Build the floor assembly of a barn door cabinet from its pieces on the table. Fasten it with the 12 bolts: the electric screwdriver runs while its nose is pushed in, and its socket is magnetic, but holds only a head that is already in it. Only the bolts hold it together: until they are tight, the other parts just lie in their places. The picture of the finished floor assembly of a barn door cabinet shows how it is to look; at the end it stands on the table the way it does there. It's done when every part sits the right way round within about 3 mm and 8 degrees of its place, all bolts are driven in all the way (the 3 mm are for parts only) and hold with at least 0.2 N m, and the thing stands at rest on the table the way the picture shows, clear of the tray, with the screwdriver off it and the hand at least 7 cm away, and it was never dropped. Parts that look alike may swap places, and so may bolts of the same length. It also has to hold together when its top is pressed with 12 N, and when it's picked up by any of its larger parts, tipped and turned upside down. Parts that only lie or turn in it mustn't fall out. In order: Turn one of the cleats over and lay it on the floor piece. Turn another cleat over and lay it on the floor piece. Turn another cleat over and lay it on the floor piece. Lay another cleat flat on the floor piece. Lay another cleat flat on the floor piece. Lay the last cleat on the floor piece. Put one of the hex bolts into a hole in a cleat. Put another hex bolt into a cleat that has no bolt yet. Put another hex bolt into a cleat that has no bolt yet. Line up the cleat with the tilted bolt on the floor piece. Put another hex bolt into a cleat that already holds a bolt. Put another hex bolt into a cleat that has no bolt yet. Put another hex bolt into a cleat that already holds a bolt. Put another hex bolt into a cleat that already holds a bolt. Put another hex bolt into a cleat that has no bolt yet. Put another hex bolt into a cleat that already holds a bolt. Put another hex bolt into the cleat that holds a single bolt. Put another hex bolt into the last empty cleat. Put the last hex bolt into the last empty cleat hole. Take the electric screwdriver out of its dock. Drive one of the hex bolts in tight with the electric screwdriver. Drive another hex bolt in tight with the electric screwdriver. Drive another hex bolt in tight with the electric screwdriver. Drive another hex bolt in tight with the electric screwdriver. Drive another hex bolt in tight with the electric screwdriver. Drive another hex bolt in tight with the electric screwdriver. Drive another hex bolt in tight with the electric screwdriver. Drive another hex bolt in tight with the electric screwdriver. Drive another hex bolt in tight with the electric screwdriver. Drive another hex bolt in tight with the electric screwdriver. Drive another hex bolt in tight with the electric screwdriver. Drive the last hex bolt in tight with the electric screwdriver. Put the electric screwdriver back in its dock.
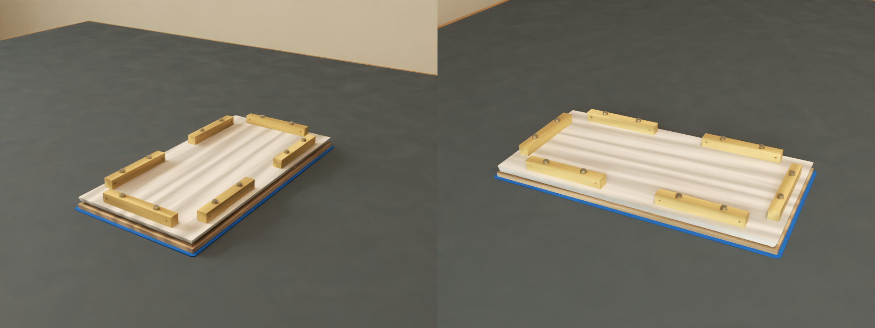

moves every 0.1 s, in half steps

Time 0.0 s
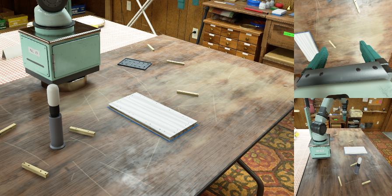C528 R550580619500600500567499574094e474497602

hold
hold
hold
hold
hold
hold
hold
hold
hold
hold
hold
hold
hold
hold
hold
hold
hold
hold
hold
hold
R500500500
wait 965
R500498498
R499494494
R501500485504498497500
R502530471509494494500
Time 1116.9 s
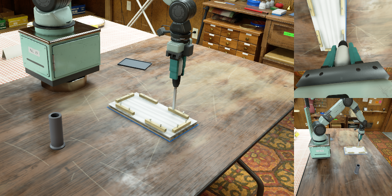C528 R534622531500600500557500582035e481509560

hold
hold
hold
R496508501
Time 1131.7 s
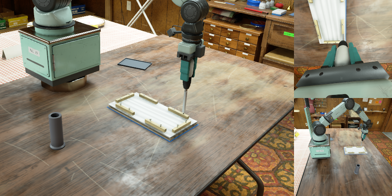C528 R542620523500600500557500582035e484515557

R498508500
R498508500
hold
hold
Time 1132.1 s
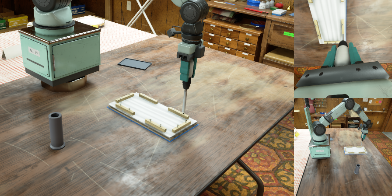C528 R542620523500600500557500582035e484515556

hold
hold
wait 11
R498506500
R498508500
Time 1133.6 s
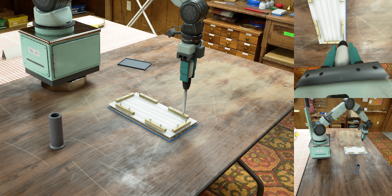C528 R542620523500600500557500582035e484515556

R496510501
R496510501
R496510501
R498510500
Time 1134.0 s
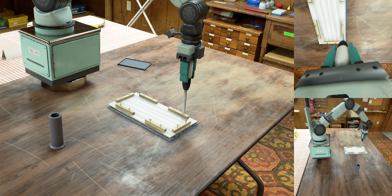C528 R542621523500600500557500582035e484515556

hold
hold
R496510501
hold
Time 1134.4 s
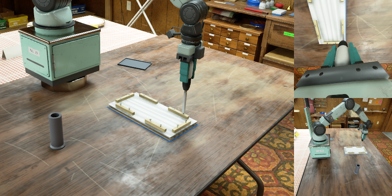C528 R542621523500600500557500582035e484515556

hold
hold
hold
hold
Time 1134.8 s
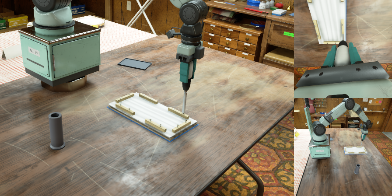C528 R542621523500600500557500582035e484515556

R496510501
hold
R498508502
hold
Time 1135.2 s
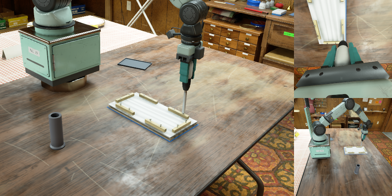C528 R542621523500600500557500582035e484515556

R496508501
hold
hold
R498510500
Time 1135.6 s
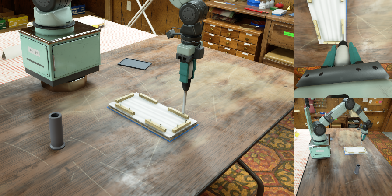C528 R542621523501600500557500582035e484515556

hold
hold
hold
hold
